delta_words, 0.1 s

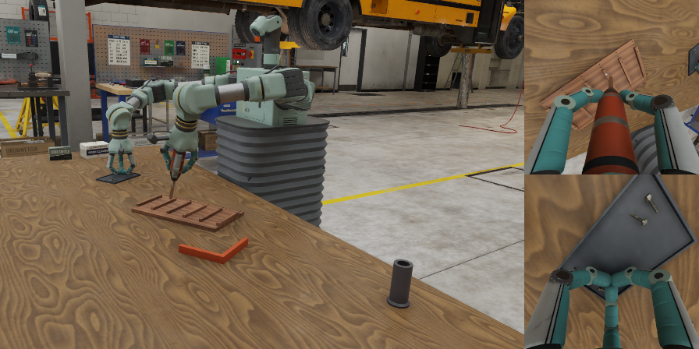R -544 498 1726, 0 100 0, -98 0 19, 1, tips 0 -10 130, 7 3 130, -7 4 130. L -238 343 1261, -24 92 32, -86 -35 38, 25, tips 0 21 145, 18 -10 145, -18 -10 145. Base. Camera 502, 1 27 96, 100 -4 0

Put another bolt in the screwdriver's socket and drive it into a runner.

R right 1 near 2 cw 3 close 1t500502499i497499498m503499498 L up 1 close 15t500474484i464521470m538517469
